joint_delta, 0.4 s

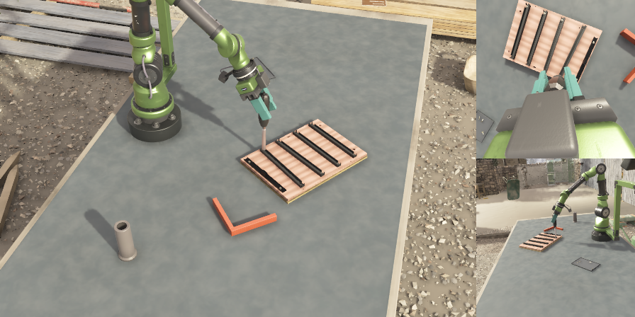R joints -22 -3 -30 129 -5 27 -13, 382 -49 172, 49 -3 -87, -8 -100 -1, 34. Camera 716 -1380 1203, -23 71 -66, 96 29 -2

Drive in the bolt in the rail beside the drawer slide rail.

R499513499503516488494466
